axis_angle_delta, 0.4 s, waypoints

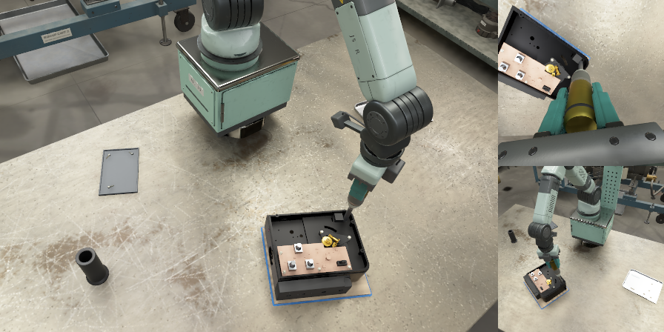R 479 -28 234, -3 15 -99, -30 94 16, 33. Camera 662 -489 829, -46 40 -80, 57 82 8

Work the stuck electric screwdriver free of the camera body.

position: 0.0 -0.2 0.0; rotation: 0.76 0.65 0.03 1.7; gripper: 0.0
